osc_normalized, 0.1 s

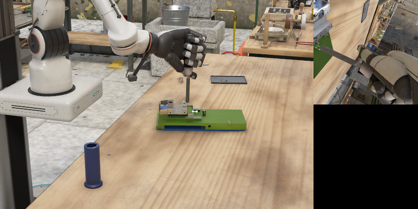R 657 -64 971, 96 -4 -29, 3 100 -4, 0, tips 94 135 113, 31 51 94, 8 51 80, -17 50 77, -40 58 88. Base. Camera 948 -1615 1415, -27 90 -34, 96 29 0

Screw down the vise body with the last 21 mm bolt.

[0.050, -0.025, -0.005, -0.021, 0.042, -0.103, 1.00, 0.000, 0.000, 0.000, 0.000, 0.000, 0.000, 0.000, 0.000, 0.000, 0.000, 0.000, 0.000, 0.000, 0.000, 0.000, 0.000, 0.000, 0.000]
